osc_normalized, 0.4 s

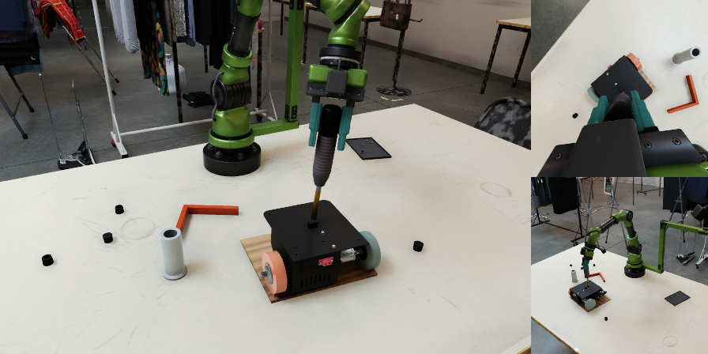R 480 -28 270, 24 -26 -94, -61 -79 6, 38. Camera 999 -427 557, -77 42 -49, 47 88 2

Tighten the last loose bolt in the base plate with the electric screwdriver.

[-0.049, -0.045, 0.002, 0.061, -0.064, 0.001, 0.40]
